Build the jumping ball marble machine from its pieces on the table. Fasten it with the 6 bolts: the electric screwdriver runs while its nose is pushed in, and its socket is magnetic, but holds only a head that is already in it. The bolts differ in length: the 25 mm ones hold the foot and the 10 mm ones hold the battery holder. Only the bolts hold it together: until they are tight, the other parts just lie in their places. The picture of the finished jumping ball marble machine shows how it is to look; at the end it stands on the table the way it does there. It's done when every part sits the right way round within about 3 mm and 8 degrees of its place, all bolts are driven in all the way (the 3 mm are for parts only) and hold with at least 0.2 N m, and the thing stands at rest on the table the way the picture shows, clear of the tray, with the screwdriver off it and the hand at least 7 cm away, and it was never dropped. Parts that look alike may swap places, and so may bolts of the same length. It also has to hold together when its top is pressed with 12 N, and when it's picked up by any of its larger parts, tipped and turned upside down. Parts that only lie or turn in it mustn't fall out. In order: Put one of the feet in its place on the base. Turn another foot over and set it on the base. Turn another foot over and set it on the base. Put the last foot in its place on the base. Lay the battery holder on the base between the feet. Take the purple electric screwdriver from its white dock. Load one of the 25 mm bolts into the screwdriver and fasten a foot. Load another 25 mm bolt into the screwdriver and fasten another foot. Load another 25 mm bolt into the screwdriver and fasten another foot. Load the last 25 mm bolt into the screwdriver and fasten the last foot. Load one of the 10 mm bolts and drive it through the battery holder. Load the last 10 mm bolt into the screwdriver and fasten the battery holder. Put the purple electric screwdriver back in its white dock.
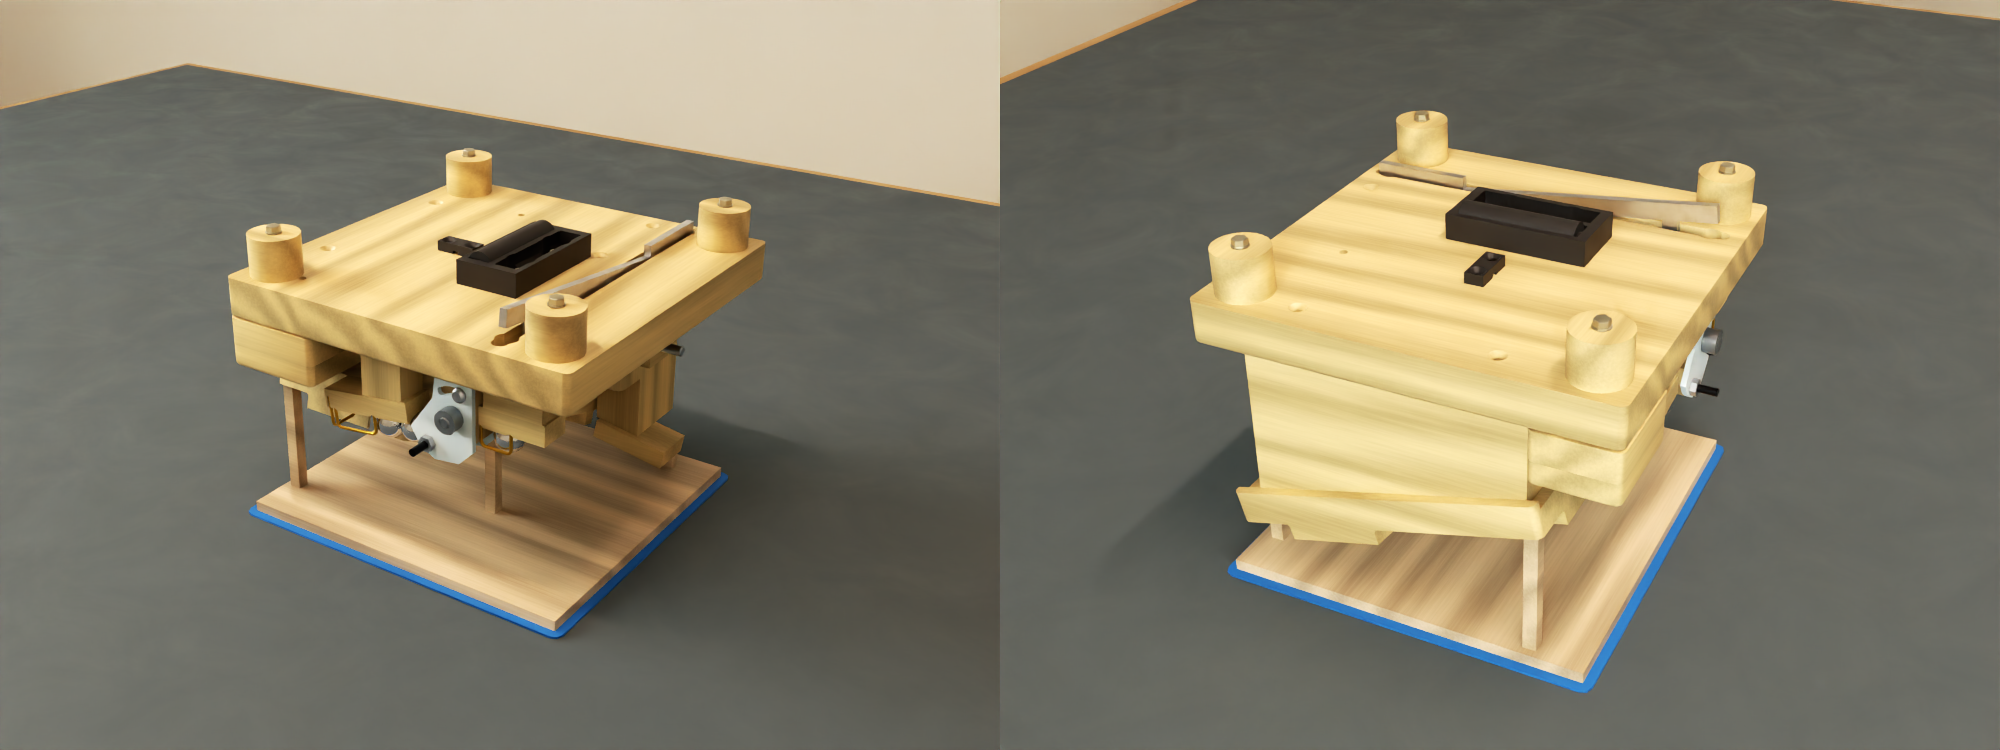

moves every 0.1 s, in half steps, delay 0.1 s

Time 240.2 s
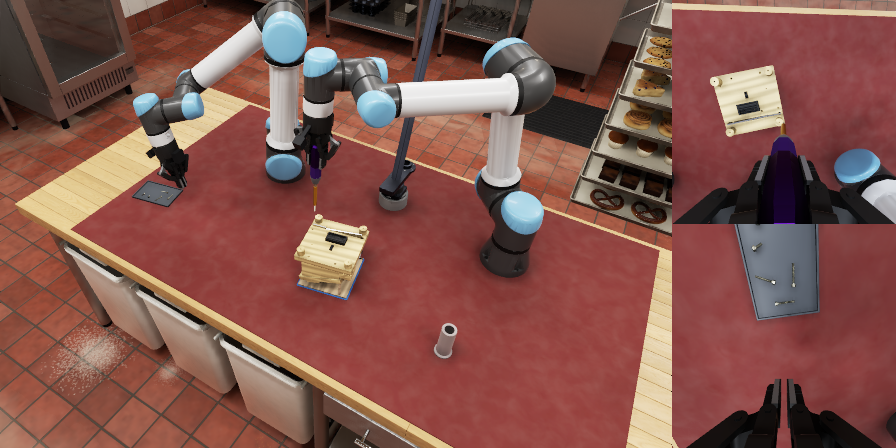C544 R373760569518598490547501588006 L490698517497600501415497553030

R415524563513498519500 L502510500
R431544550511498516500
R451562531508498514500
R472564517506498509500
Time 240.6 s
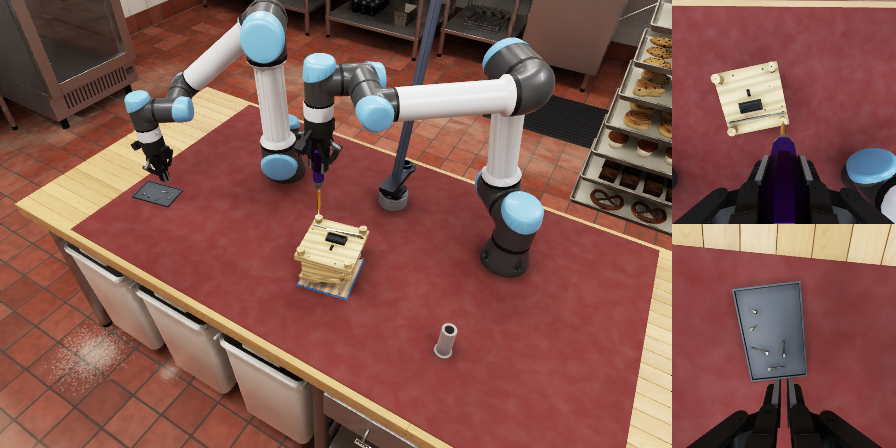C544 R356765582506600498545500589006 L491702517499600500415499553030

R490552508
R500532502501500504500
hold
hold
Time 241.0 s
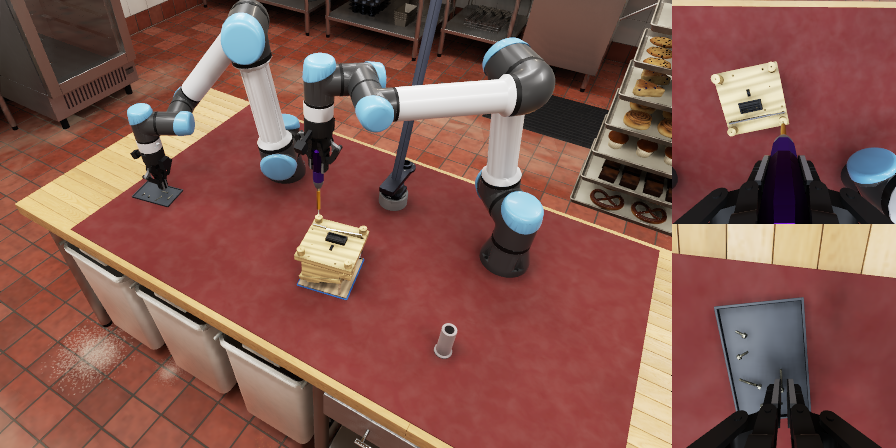C544 R352776584502600500544499590006 L491702517499600500415499553030

hold
hold
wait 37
L500500500
L500502500
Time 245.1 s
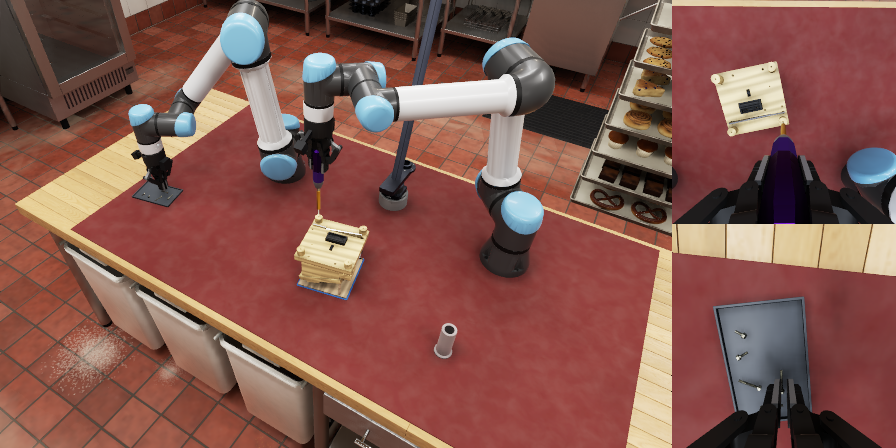C544 R352777584501600500544500590006 L491702517499600500415499553030

L500504498
hold
L500500500
hold
hold
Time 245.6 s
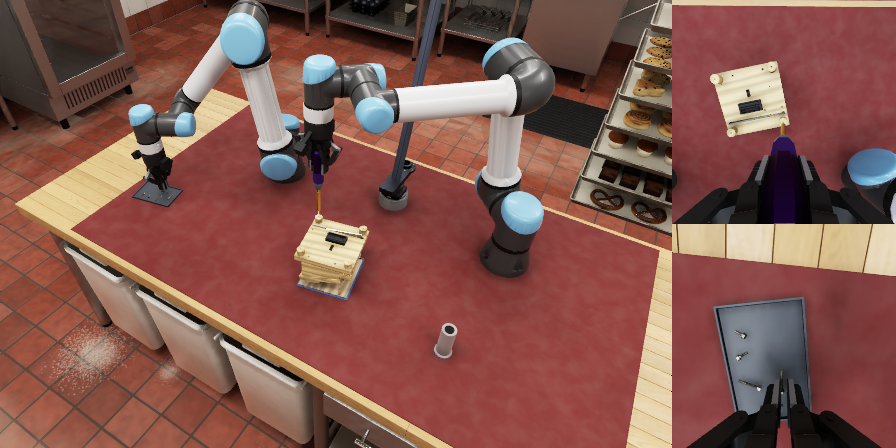C544 R352777584501600500544500590006 L491703517499600500415499553030

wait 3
L500500500
L500504500
L500506500
L500504500
L500504500
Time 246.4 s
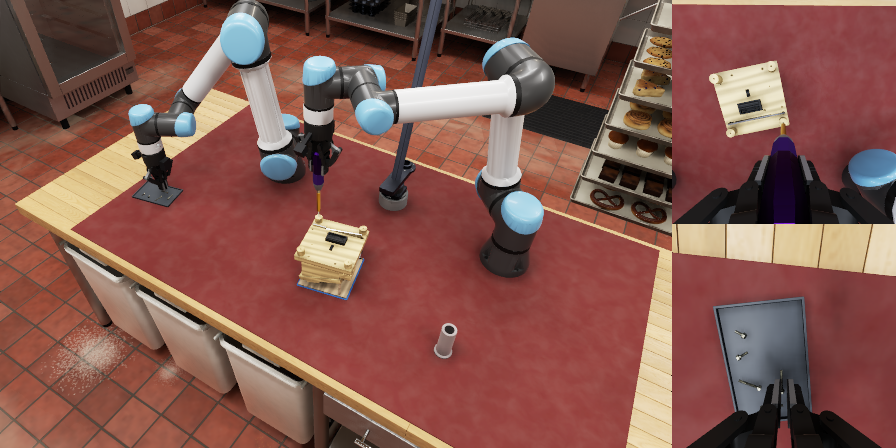C544 R352777584501600500544500590006 L491704517499600500415499553030

L500504500
L500504500
L500504500
L500504500
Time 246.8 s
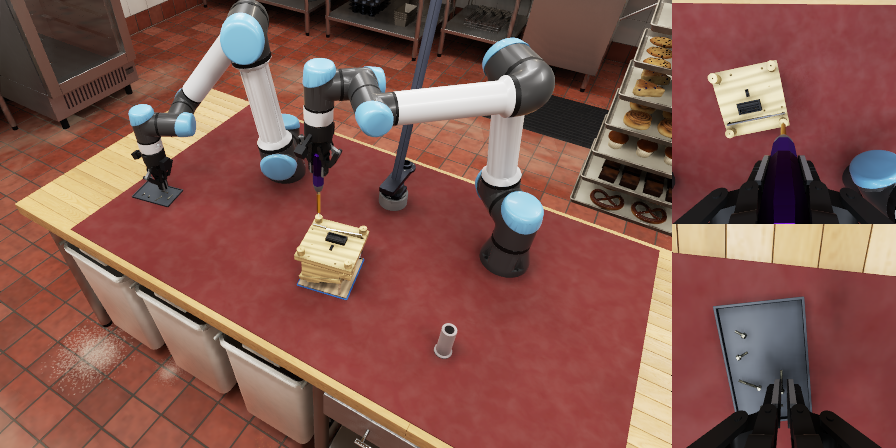C544 R352777584501600500544500590006 L491705517499600500415499553030

L500504500
L500506498
L500506498
L500504500
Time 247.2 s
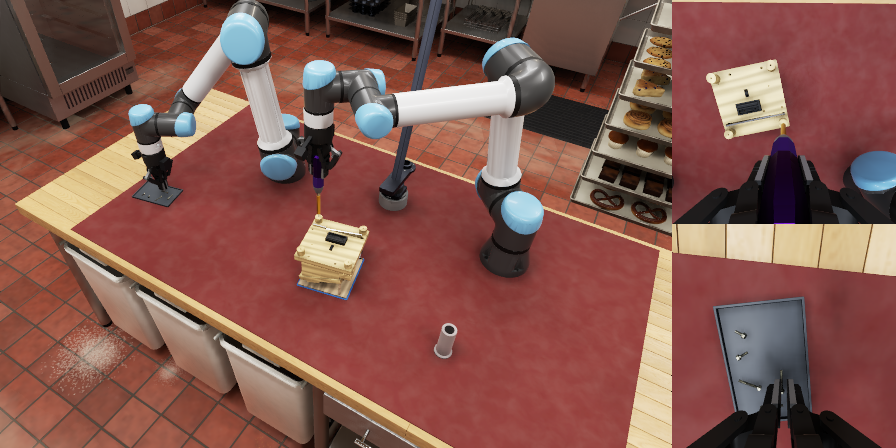C544 R352777584501600500544500590006 L491707517499600500415499553030

L500504500
L500504500
L500504500
L500504500
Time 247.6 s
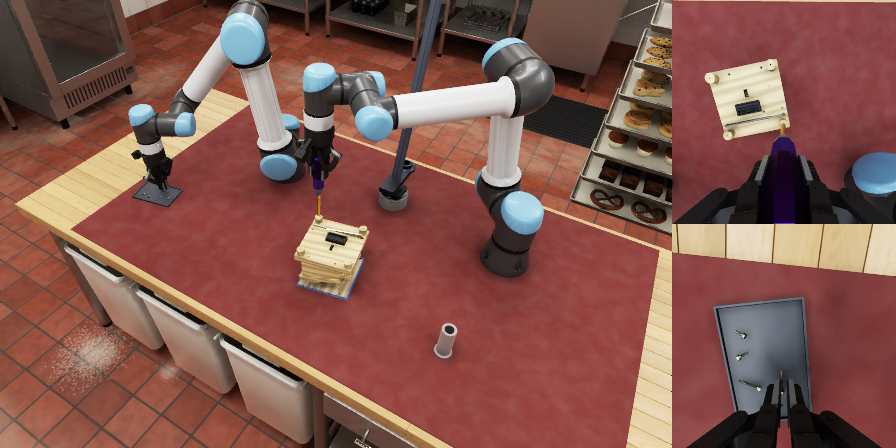C544 R352777584501600500544500590006 L491708516499600500415499553030

L500498500
hold
hold
hold
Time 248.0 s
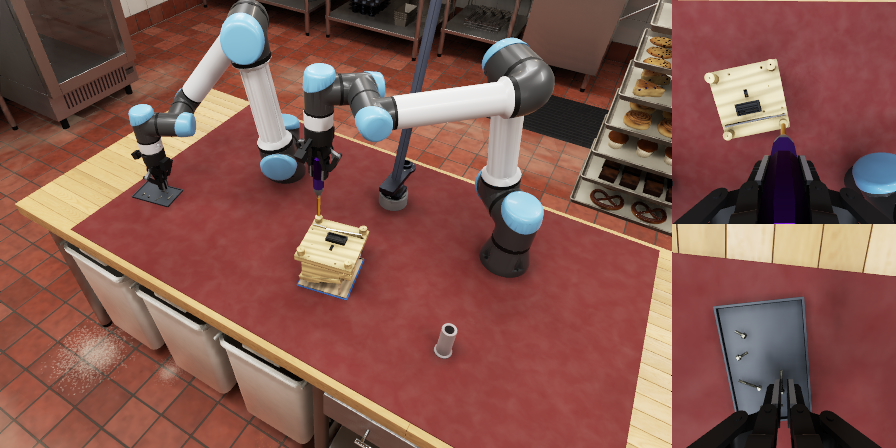C544 R352777584501600500544500590006 L491708516499600500415499553030

hold
hold
hold
hold
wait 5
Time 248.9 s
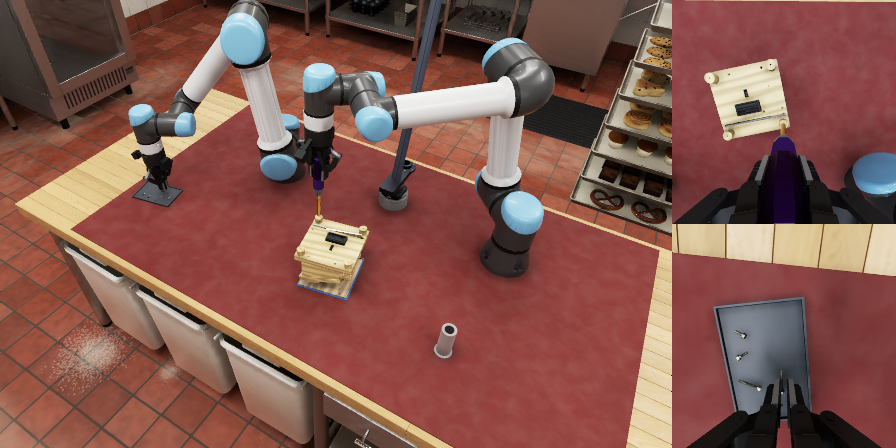C544 R352777584501600500544500590006 L491708516499600500415499553030

hold
hold
hold
hold
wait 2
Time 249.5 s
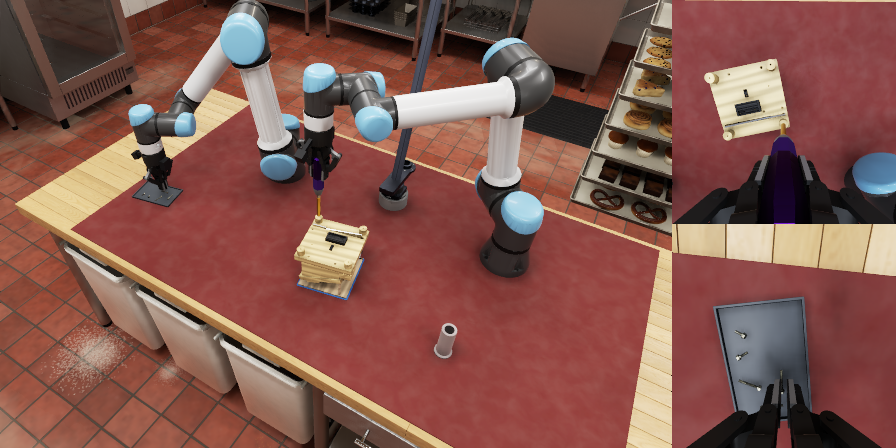C544 R352777584501600500544500590006 L491708516499600500415499553030

hold
hold
hold
hold
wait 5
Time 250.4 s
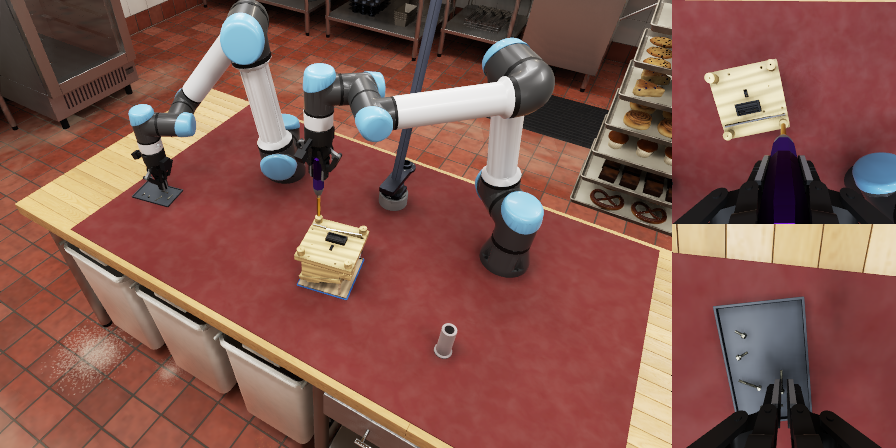C544 R352777584501600500544500590006 L491708516499600500415499553030

hold
hold
hold
hold
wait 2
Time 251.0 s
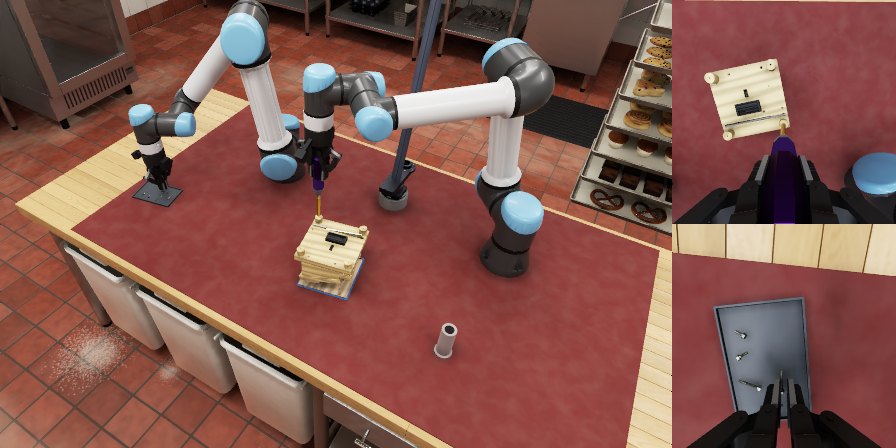C544 R352777584501600500544500590006 L491708516499600500415499553030

hold
hold
hold
hold
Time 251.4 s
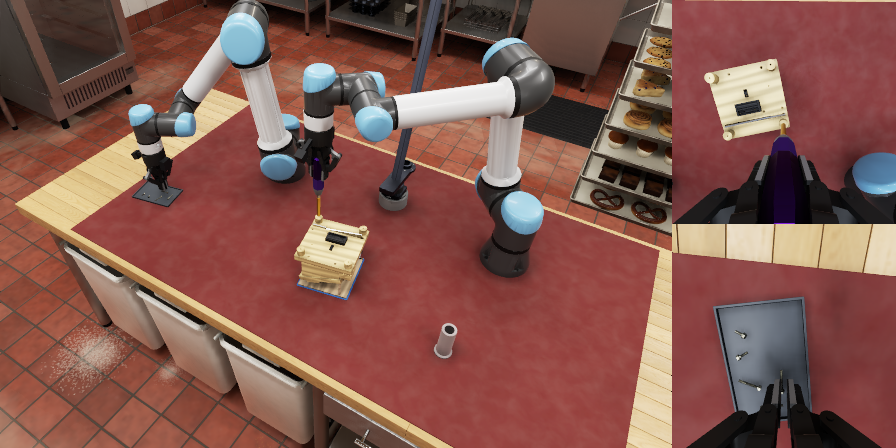C544 R352777584501600500544500590006 L491708516499600500415499553030

hold
hold
hold
hold
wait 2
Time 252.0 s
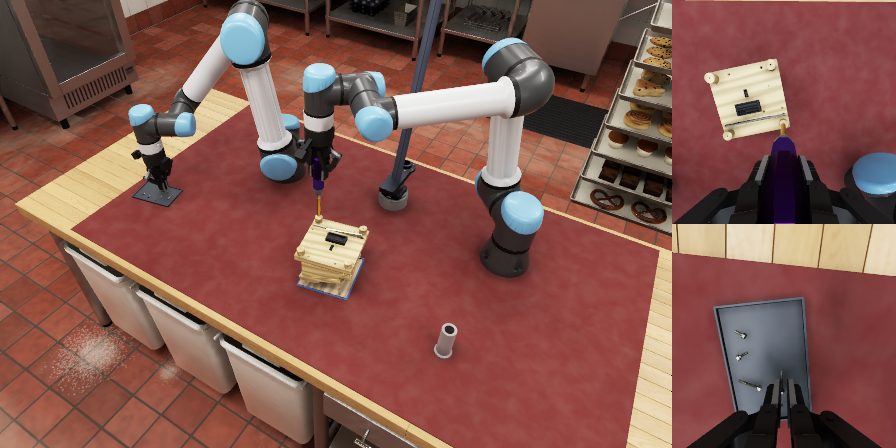C544 R352777584501600500544500590006 L491708516499600500415499553030

hold
hold
hold
hold
hold
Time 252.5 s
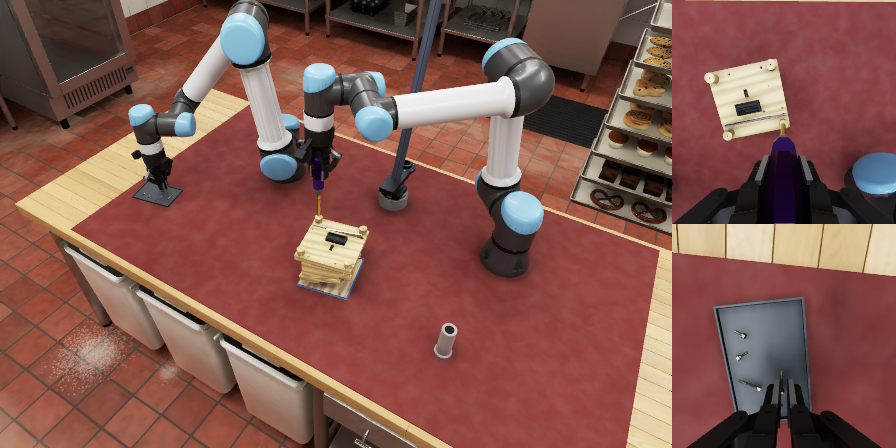C544 R352777584501600500544500590006 L491708516499600500415499553030

L500504500
L500510500
L500516500
L500514500
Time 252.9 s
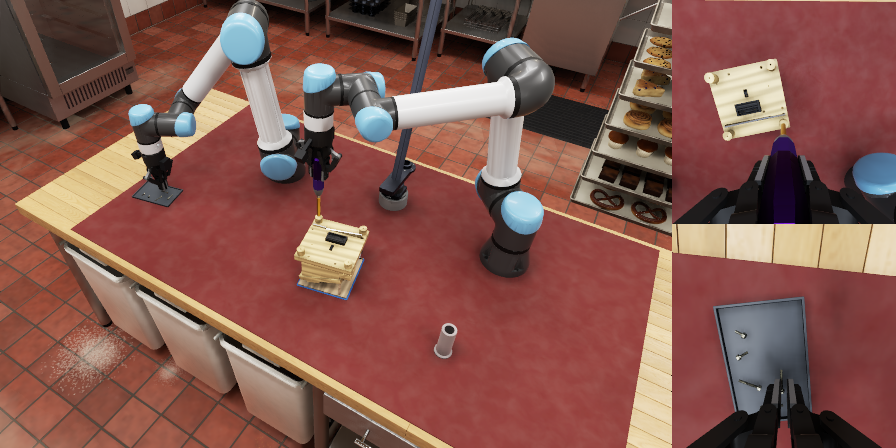C544 R352777584501600500544500590006 L491709516499600500415499553030

hold
L500508500
hold
hold
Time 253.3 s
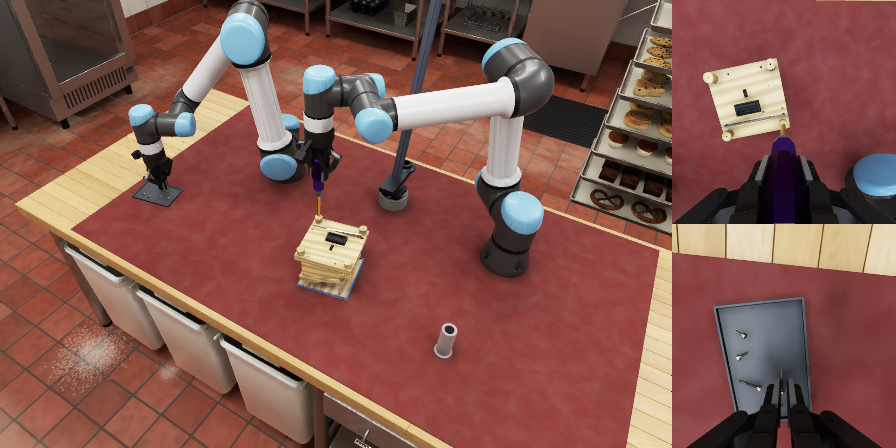C544 R352777584501600500544500590006 L491709516499600500415499553030

hold
hold
hold
hold
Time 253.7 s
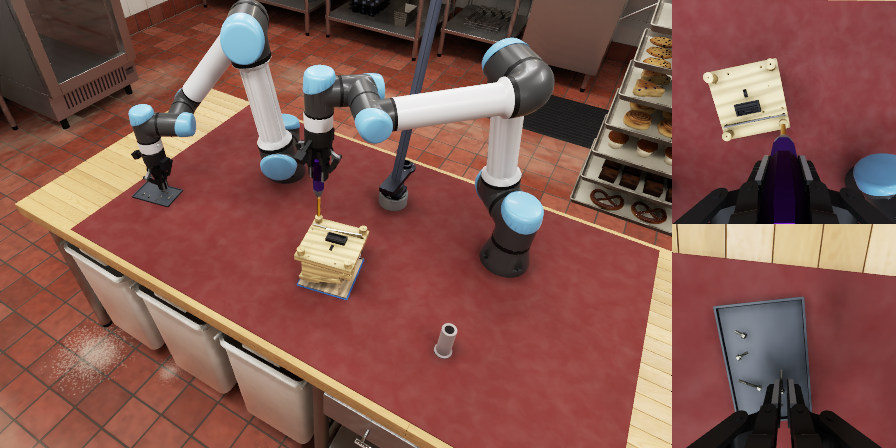C544 R352777584501600500544500590006 L491709516499600500415499553030

hold
L500508500
hold
hold
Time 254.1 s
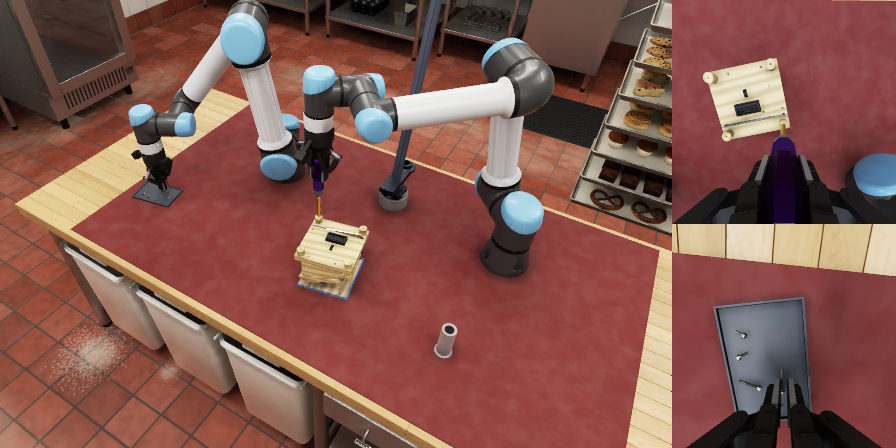C544 R352777584501600500544500590006 L491709516499600500415499553030

L500508500
hold
hold
L500508500
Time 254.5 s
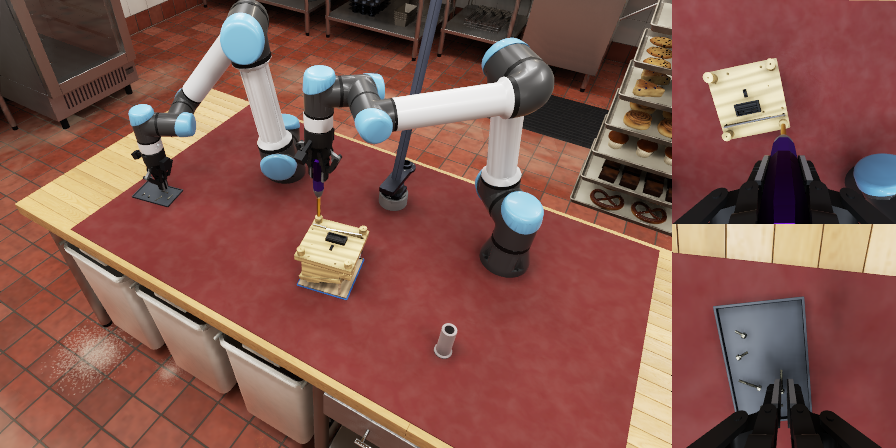C544 R352777584501600500544500590006 L491709516499600500415499553030

hold
hold
hold
L500508500
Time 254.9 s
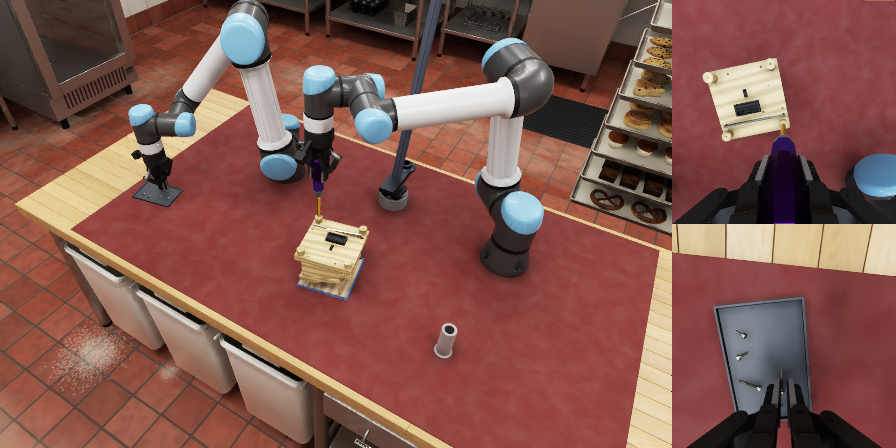C544 R352777584501600500544500590006 L491710516499600500415499553030

hold
R498504498500496500500
R496508497500490500500
R497508495500488500500 L500508500
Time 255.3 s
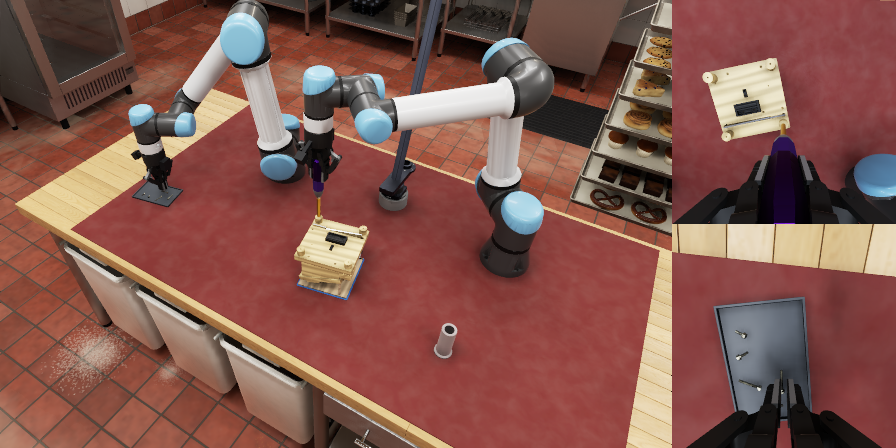C544 R352777584501600500543500590006 L491710516499600500415499553030

R498504498
hold
L500508500
hold
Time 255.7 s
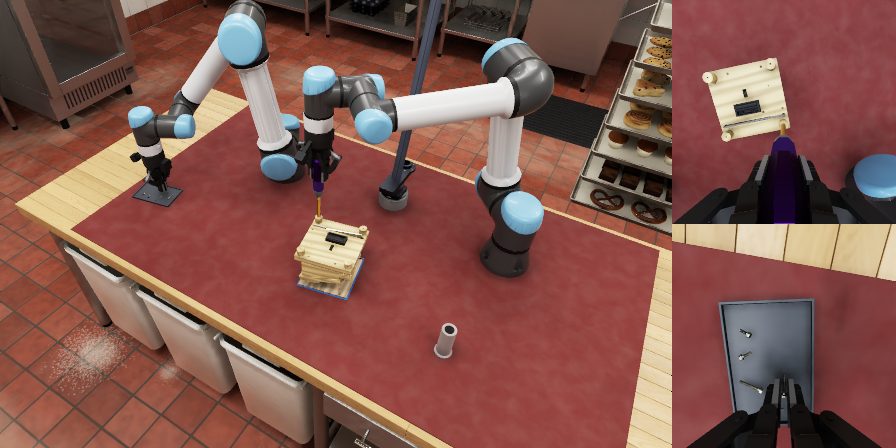C544 R352778583501600500538500592006 L491710516499600500415499553030

hold
L500508500
hold
R500502500
